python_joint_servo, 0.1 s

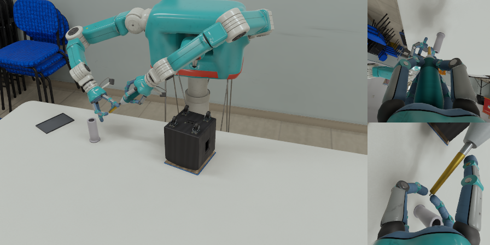R joints -3 73 -14 119 -81 48 -138, 361 -320 878, 30 64 -71, 90 -43 -1, 10, tips 0 -11 111, 83 0 118, 0 13 111, -83 0 118. L joints 113 9 -111 82 0 14 88, 375 -216 980, -10 -74 -66, 42 57 -70, 26, tips 0 20 122, 20 0 122, 0 -20 122, -21 0 122. Torso joints 459. Base. Camera 1589 264 1693, -82 -17 -55, -20 98 -1
right.servo_j([-0.051, 1.278, -0.250, 2.075, -1.420, 0.838, -2.408])
right.gripper.move(0.010)
right.move_thumb(0.000, -0.011, 0.111)
right.move_index(0.083, 0.000, 0.118)
right.move_middle(0.000, 0.013, 0.111)
right.move_ring(-0.083, 0.000, 0.118)
left.servo_j([1.968, 0.166, -1.935, 1.438, 0.002, 0.244, 1.535])
left.gripper.move(0.026)
left.move_thumb(0.000, 0.020, 0.122)
left.move_index(0.020, 0.000, 0.122)
left.move_middle(0.000, -0.020, 0.122)
left.move_ring(-0.021, 0.000, 0.122)
torso.move(0.459)
base.move(0.000, 0.000, 0.000)

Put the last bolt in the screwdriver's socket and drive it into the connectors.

right.gripper.move(0.011)
right.move_thumb(0.000, -0.012, 0.111)
right.move_index(0.093, 0.000, 0.111)
right.move_middle(0.000, 0.012, 0.111)
right.move_ring(-0.093, 0.000, 0.111)
left.servo_j([1.968, 0.169, -1.934, 1.441, 0.002, 0.243, 1.535])
left.gripper.move(0.011)
left.move_thumb(0.000, -0.010, 0.102)
left.move_index(-0.022, 0.003, 0.086)
left.move_middle(0.002, 0.020, 0.089)
left.move_ring(0.019, 0.003, 0.088)
